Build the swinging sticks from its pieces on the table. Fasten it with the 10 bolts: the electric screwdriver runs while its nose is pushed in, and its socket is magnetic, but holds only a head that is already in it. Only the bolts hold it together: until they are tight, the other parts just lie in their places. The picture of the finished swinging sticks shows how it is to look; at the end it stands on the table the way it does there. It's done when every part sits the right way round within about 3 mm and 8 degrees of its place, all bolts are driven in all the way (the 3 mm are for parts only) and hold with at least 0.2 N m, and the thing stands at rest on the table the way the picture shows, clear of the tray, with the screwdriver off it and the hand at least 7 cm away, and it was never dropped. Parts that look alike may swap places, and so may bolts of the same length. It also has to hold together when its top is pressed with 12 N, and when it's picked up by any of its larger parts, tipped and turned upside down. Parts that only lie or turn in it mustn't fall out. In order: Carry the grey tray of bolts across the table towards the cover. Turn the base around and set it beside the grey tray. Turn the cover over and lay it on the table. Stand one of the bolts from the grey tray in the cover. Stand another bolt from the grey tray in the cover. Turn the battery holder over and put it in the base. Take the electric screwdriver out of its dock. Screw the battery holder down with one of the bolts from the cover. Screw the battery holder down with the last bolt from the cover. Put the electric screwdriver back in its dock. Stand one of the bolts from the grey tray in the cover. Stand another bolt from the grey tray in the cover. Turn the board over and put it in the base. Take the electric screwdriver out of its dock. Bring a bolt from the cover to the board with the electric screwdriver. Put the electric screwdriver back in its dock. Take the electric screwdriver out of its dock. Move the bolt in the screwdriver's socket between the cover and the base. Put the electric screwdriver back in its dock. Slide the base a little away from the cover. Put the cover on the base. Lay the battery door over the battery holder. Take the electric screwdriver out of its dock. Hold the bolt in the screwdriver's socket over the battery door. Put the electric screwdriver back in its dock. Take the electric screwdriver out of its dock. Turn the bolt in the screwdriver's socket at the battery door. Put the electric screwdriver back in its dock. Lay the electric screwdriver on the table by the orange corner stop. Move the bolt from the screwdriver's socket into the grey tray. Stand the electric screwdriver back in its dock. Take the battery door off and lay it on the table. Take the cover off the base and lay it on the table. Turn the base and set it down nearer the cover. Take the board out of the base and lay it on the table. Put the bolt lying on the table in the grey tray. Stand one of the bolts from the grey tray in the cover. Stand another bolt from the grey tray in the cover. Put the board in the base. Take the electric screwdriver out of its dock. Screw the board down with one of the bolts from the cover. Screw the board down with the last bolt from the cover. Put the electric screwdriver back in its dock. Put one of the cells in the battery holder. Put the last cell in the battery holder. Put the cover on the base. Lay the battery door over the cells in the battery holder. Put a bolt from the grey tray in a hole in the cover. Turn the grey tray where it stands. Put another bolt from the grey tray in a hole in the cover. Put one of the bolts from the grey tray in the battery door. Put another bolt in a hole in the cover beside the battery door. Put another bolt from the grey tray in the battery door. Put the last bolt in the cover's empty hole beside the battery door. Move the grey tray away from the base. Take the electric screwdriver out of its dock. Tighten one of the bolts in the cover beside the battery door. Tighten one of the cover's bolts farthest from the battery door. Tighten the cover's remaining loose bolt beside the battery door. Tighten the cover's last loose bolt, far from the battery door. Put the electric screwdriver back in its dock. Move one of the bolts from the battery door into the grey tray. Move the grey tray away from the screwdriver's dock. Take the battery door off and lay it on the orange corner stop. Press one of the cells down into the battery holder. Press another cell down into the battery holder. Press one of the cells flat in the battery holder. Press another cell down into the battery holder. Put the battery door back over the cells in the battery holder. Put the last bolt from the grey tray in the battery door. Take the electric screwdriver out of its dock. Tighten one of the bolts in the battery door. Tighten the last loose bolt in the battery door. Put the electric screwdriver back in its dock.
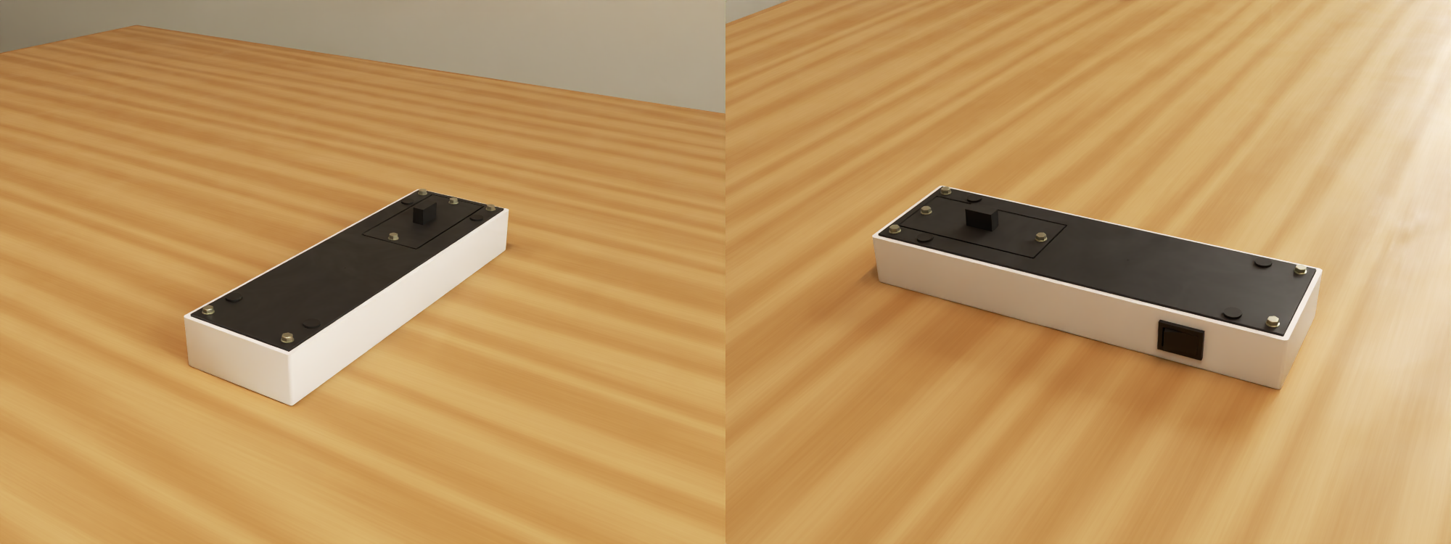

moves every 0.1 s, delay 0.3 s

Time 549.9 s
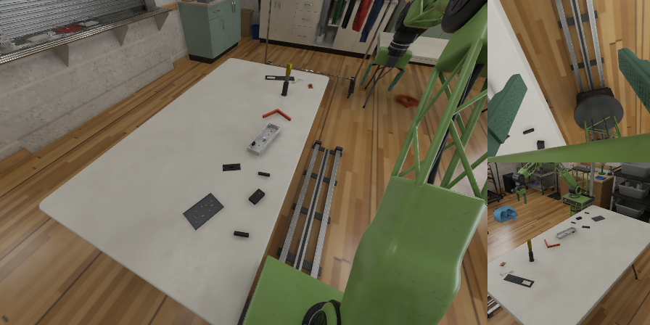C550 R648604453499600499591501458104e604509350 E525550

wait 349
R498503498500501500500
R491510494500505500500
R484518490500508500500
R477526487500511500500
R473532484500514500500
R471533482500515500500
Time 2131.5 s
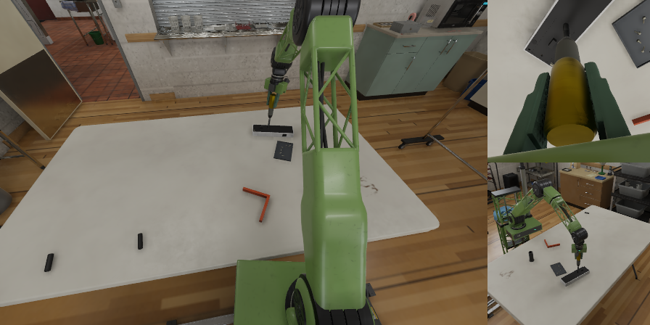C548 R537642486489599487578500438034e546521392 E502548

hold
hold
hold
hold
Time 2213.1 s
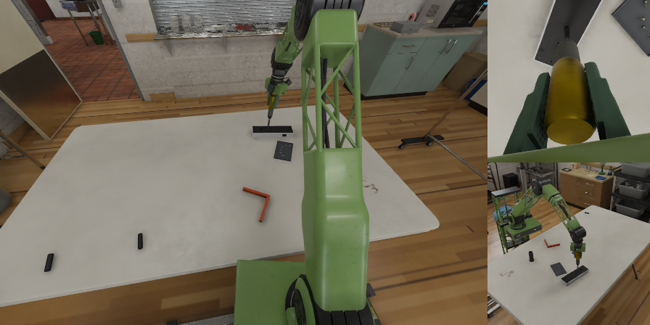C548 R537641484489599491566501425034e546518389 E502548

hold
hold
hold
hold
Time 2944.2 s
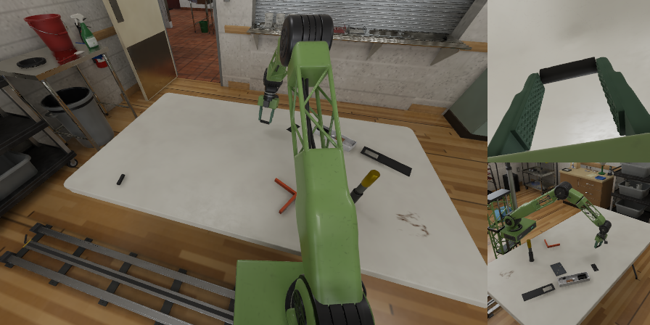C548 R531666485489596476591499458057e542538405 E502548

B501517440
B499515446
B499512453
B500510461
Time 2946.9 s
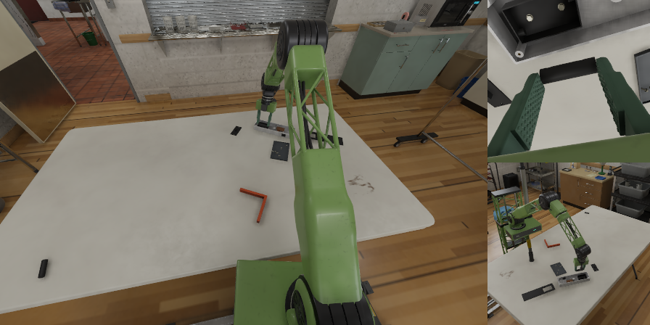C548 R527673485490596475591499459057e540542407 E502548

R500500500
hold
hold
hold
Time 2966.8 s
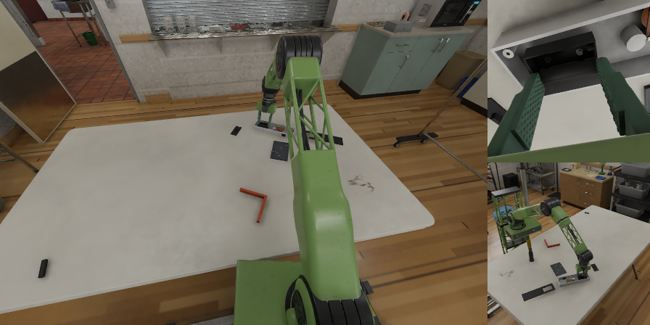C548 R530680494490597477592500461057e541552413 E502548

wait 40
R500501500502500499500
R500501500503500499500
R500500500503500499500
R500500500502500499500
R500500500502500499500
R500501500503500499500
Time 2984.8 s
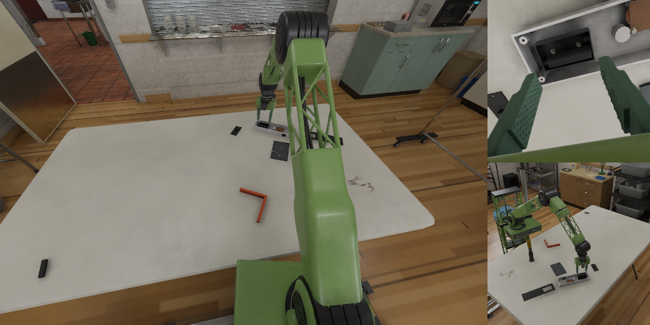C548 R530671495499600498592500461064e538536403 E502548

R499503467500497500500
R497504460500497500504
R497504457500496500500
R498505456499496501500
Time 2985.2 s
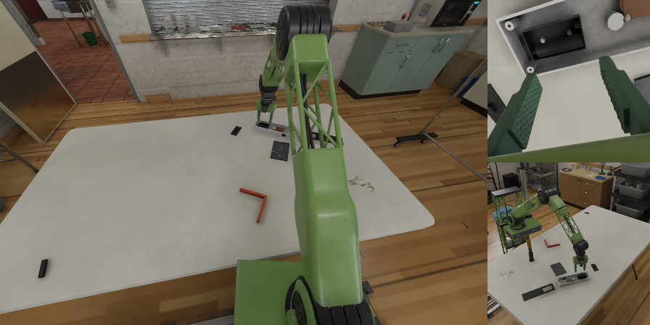C548 R530672488499600499593500463064e538533401 E502548

R498506456499496501500
R497505456500496500505
R495504456500496500500
R495504456499496500500
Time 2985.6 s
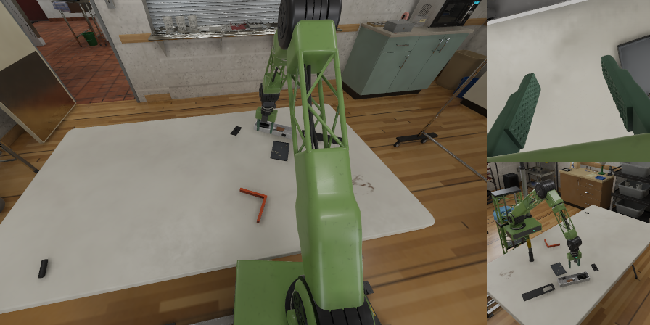C548 R529674469499600499595501468068e537524394 E502548

R496505460499496500500
R497505465500497500500
R498503474500498500500
R498502483
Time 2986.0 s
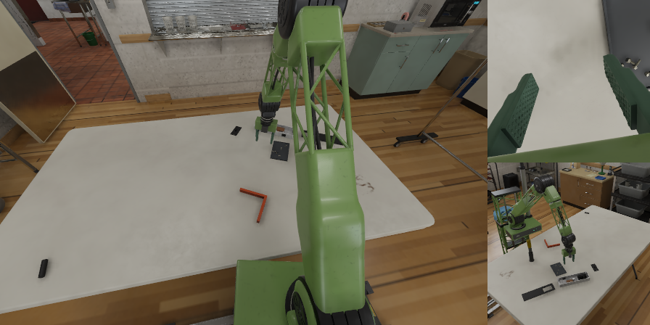C548 R528676449499600499597501474073e535516387 E502548

R498501491499499500500
R499500496
hold
hold
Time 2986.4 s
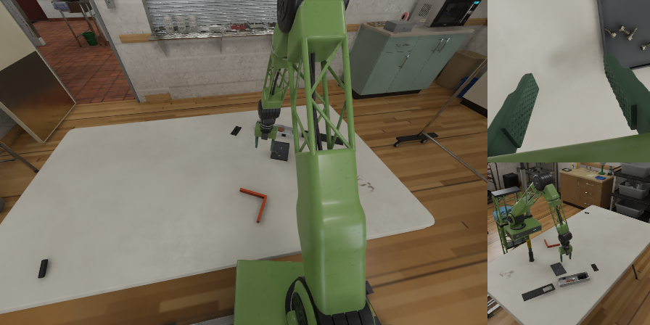C548 R527678439499600499597501477073e534512383 E502548

R500500499
hold
R500500500
hold
B500500501
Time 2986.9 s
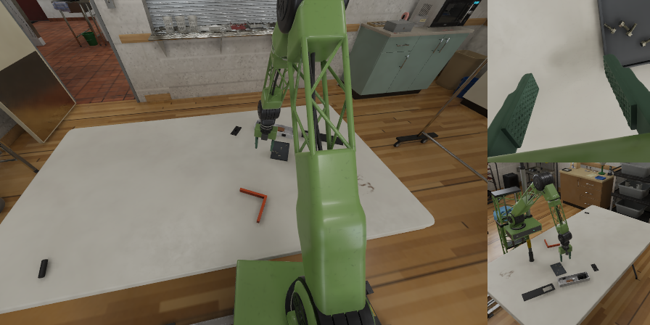C548 R527678438499600499597500477073e534512383 E502548

B500501506
B500501514
B499502522
B499503529
R500500500 B500503537
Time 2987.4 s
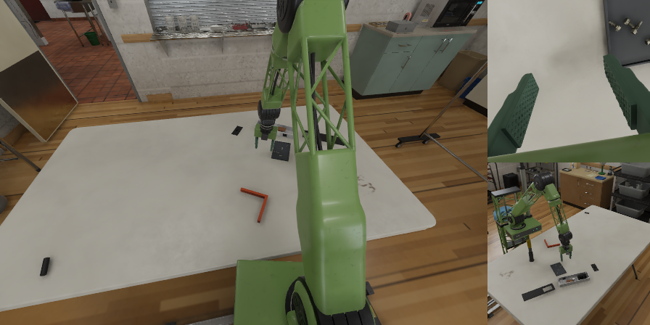C548 R527678438499600499597501477073e535512383 E502548

B500504544
B499505550
B499506556
B500506562
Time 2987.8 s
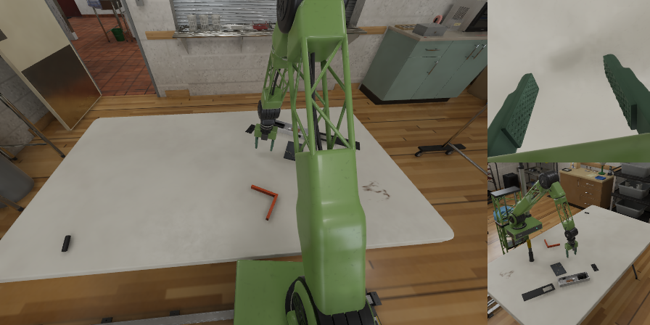C548 R527678438499600499597500477073e536512383 E502548

B500507567
B501508571
B501508574
B501508577
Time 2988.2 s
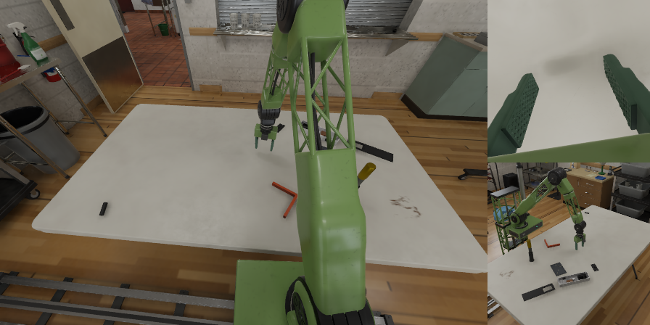C548 R527678438499600498597500477073e538512383 E502548

B502508579
B502509581
B503509581
B504508581
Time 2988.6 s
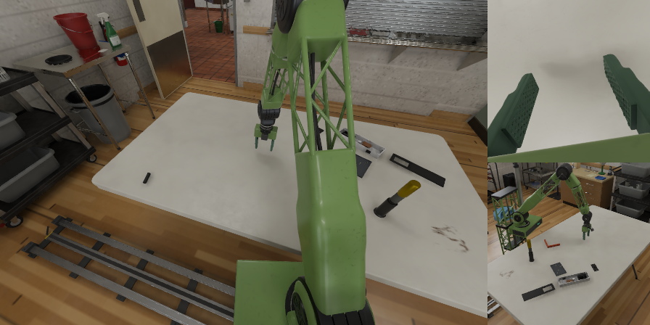C548 R527678438499600499597500477073e538512383 E502548

B504508579
B504507577
B505506574
B505506571
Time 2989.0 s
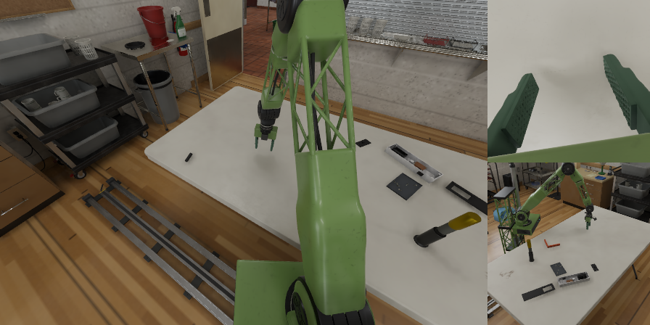C548 R527678438499600498597500477073e538512383 E502548

B504506567
B504505562
B505504557
B504503551
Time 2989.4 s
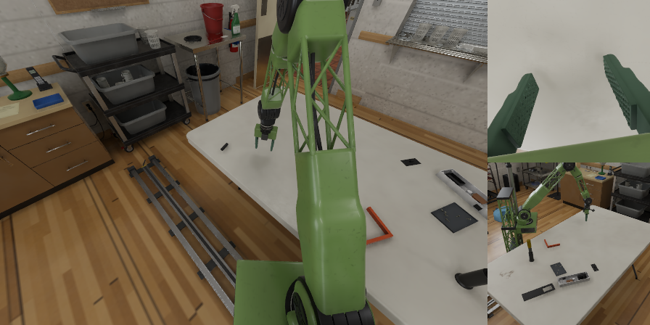C548 R527678438499600498597500477073e538512383 E502548

B503503544
B503502537
B503501530
B502501522
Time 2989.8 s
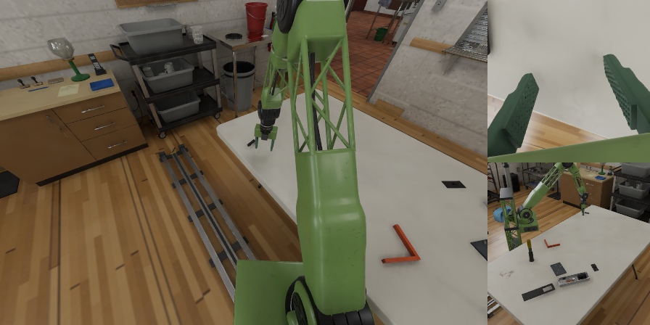C548 R527678438499600499597500477073e536512383 E502548

B501501514
hold
hold
hold
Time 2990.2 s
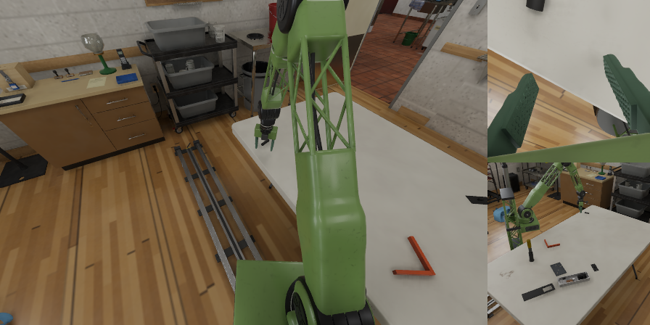C548 R527678438499600499597500477073e535512383 E502548

hold
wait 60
R500500501500499500500
R502499504498494498500
R503497508495489496500
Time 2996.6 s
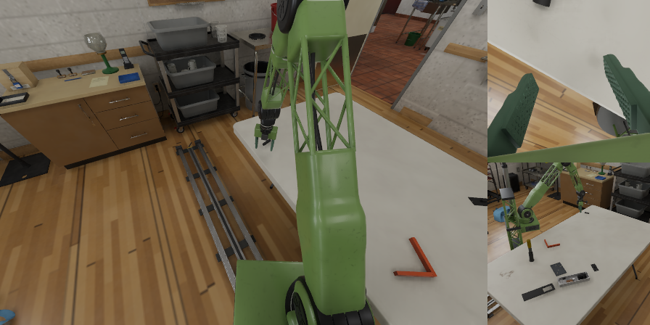C548 R527678438499600499597500477073e534512383 E502548

R504497513493484495500
R505497515492480494500
R505497517490478494500
R504496518489478494500
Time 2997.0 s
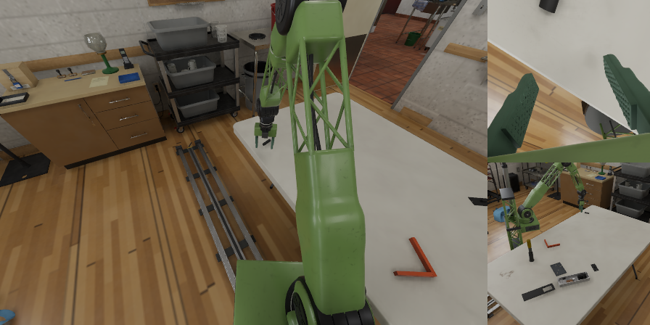C548 R527677441503600494599496490073e533513384 E502548

R504496519488478495500
R504496519488478496500
R505495518487478497500
R505495517486479497500
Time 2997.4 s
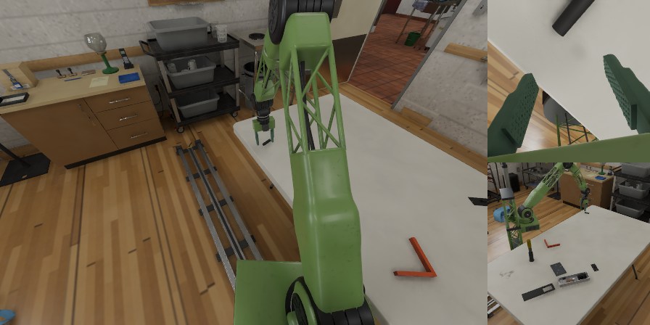C548 R530675448516597482596489525073e530519389 E502548

R504496515487481498500
R502497513489484499500
R502497510491488499500
R502499507494493499500
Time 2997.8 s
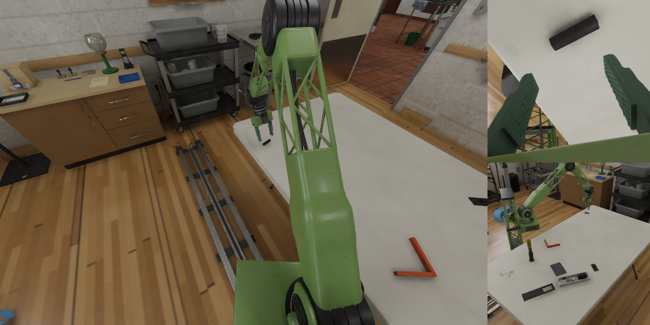C548 R532673456528591470582493557073e527528396 E502548

R501500504497496499500
R501500502
hold
hold
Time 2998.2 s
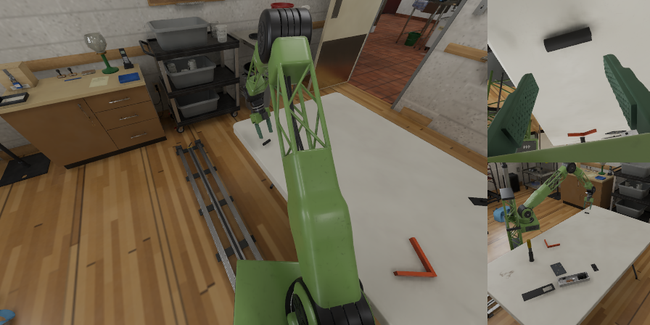C548 R532672460534587464572500569073e525534401 E502548

hold
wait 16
R500502500
R502511498
R505520497
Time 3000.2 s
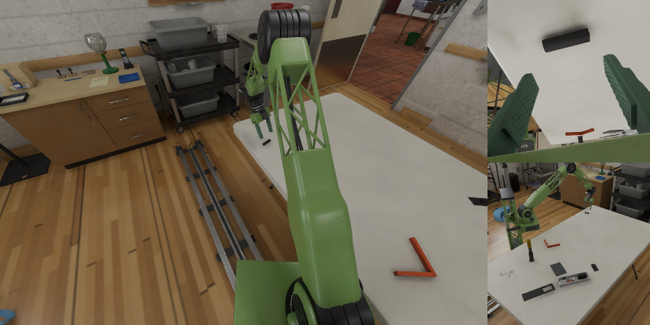C548 R533672460535587464571500570073e525535401 E502548

R504521498
R502517499
R501514500
R500512500
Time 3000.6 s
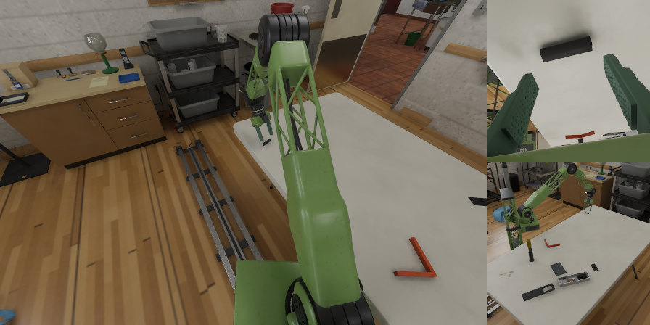C548 R534678459535587464571500570073e525537403 E502548

R499508500
R499505501
hold
hold
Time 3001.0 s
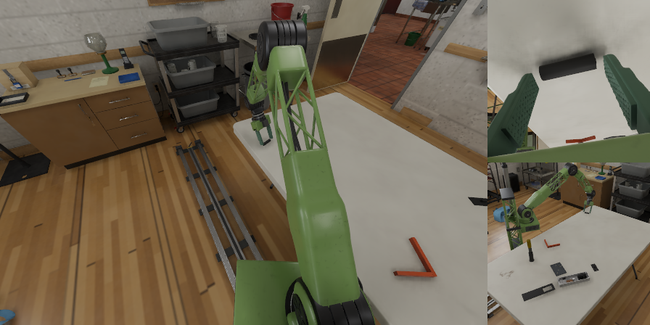C548 R534684459535587464571500570073e525541405 E502548

R500500500500500501479
R500500500
R500500500500500500500
hold
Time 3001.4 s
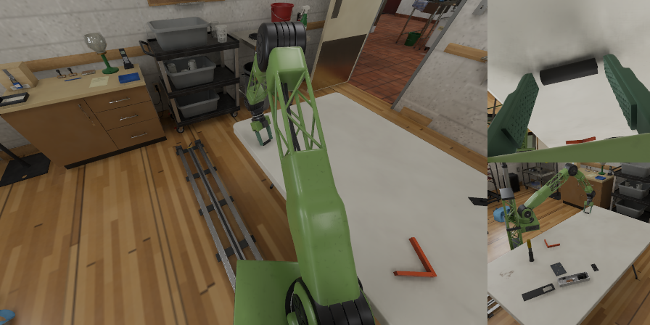C548 R534685459535587464571500570073e525542406 E502548

R500500500
hold
hold
hold
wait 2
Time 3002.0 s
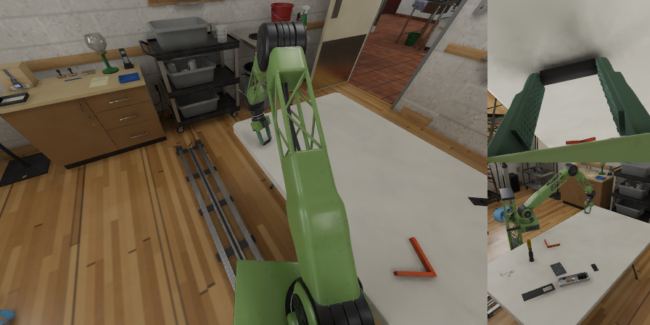C548 R534685459535587464571500570057e525542406 E502548

hold
R500500500501500500500
R500499500504500503500
R500498500507500507500
R501498500510500511500
R500499501512500512500
R499499501510500510500
R499501500507500507500
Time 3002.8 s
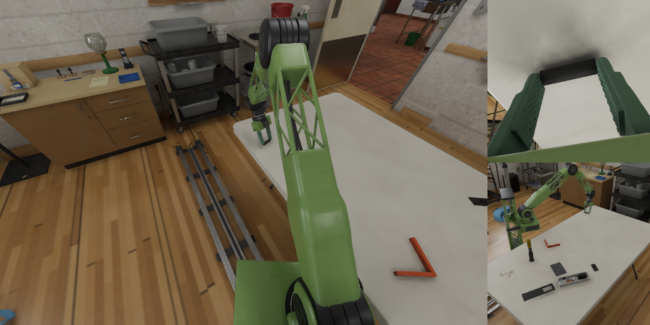C548 R534684459530590469571500570057e527539404 E502548

R500502500505500505500
R500501500503500503500
R500502500502500502500
R500503500502500502500
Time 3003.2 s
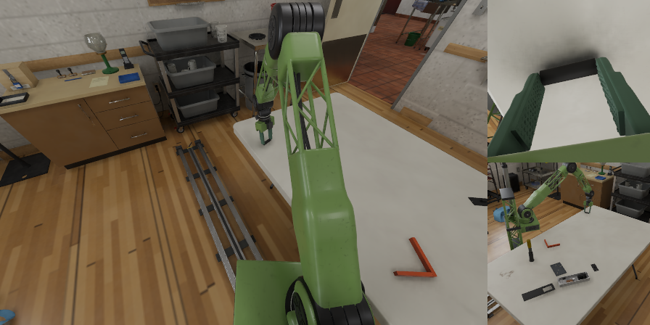C548 R534684460517597483571500570057e532531399 E502548

hold
hold
hold
hold
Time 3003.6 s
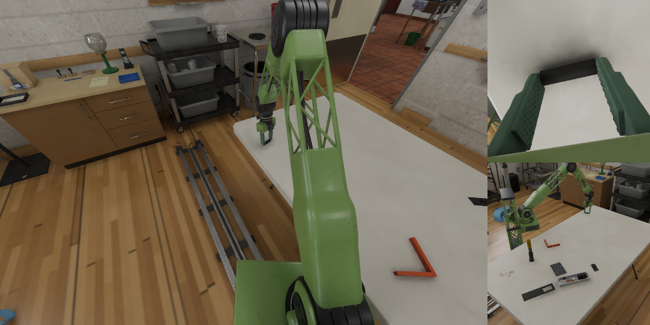C548 R534685460513598487571500570057e534530398 E502548

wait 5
R500501500500500500514
R500501500500500500511
hold
hold
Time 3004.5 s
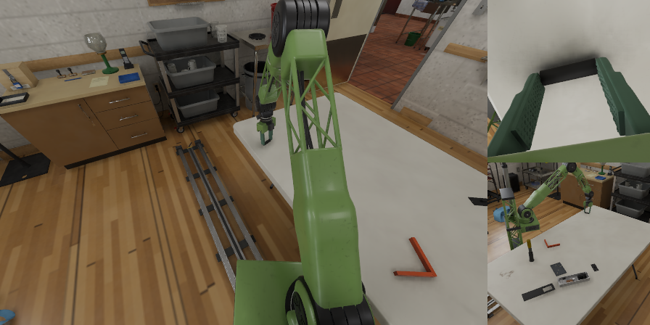C548 R534685460513598488571500570058e534529398 E502548

R500497500
R500489500
R499482498501503500500
R497485493502511500500
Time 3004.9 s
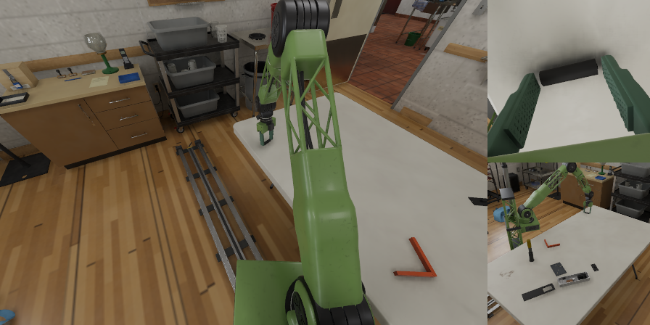C548 R534685460513598488571500570068e534530398 E502548

R494493487504518500500
R493498483505523500500
R493498481505525501505
R492500480505525502500
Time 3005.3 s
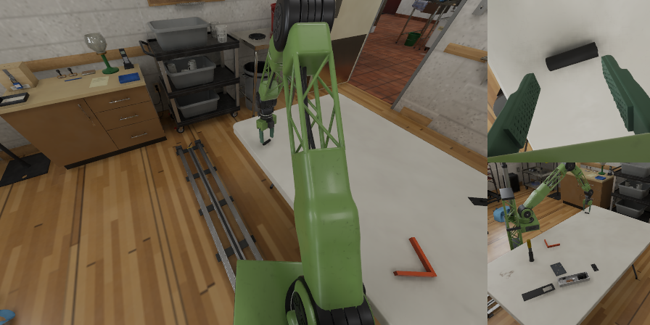C548 R533679458511599489579498561068e534525395 E502548

R492500480505525502500
R491499480504525502500
R491500481504524502500
R492501483503522502500
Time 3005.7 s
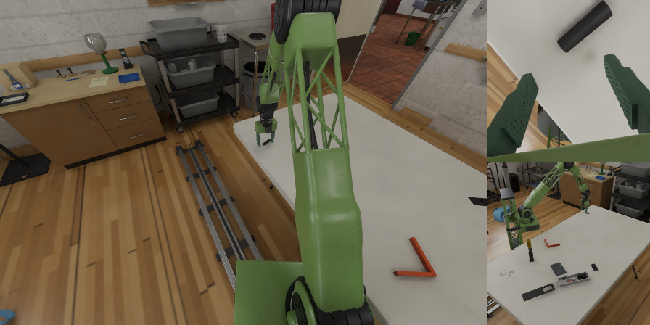C548 R529679449506600493596496527073e534519390 E502548

R494500485502519502500
R497500490502515502500
R499500493501510501500
R500499496
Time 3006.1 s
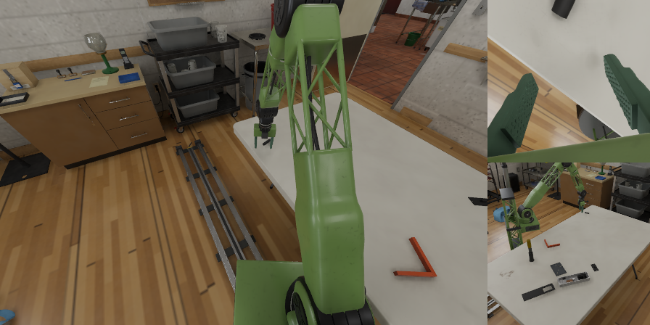C548 R526679441501600497600499491073e533515386 E502548

R500500498500502500500
hold
hold
hold
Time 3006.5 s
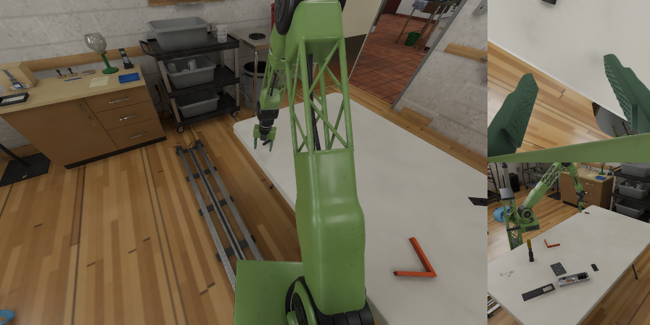C548 R525679439500600499598500478073e533513384 E502548

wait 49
R500500501500499500500
R501500503497496497500
R502500505493492494500
R503499509489488492500
R504498511486486490500
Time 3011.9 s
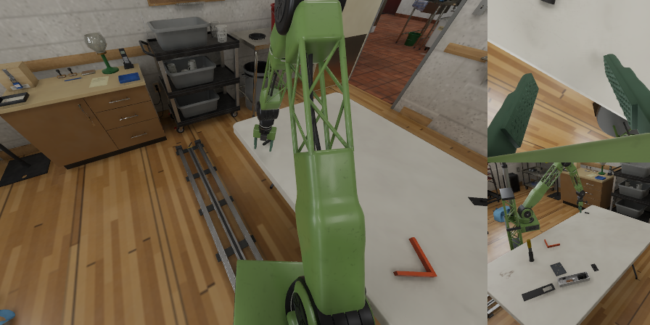C548 R525679439500600499598500478073e533513384 E502548

R504498512485485489500
R504499513483484489500
R505498513482484490500
R504498513481484491500
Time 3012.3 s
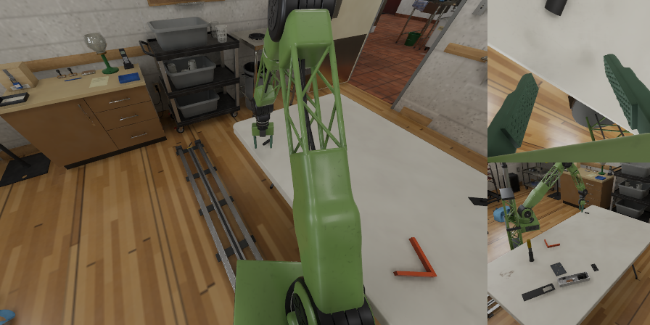C548 R527678442512598484599487496073e529519389 E502548

R504497513480485492500
R504498514479486493500
R504497514479487494500
R503496514478487494500
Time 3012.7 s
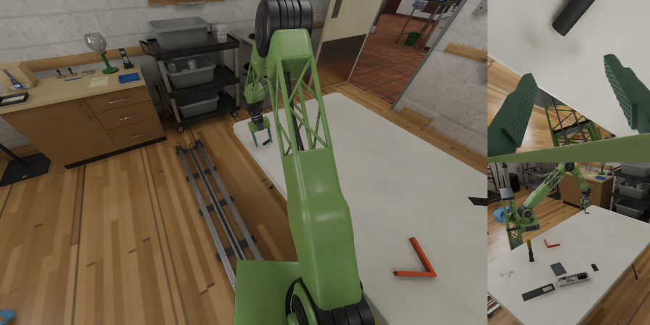C548 R529677447533588465594476526073e522531398 E502548

R503496514477488494500
R503496514477489495500
R503496512479491496500
R503497510481493497500
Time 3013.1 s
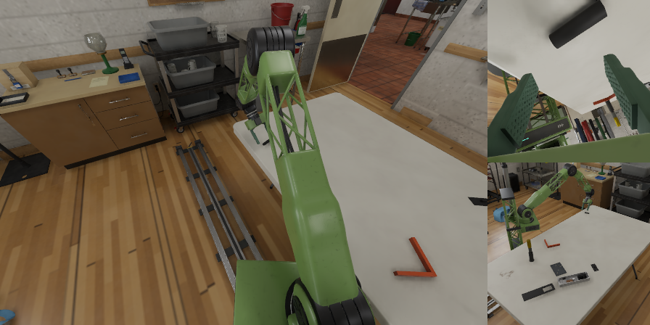C548 R530675453549569448583480552073e517547408 E502548

R502498508485495498500
R502498506490497498500
R501498503494498499500
hold
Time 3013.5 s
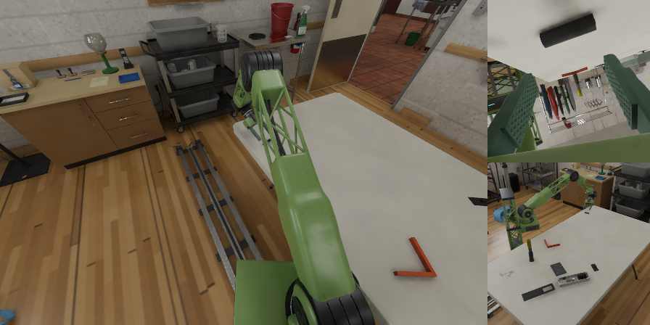C548 R532673459561548437574495567073e513564415 E502548

hold
hold
hold
hold
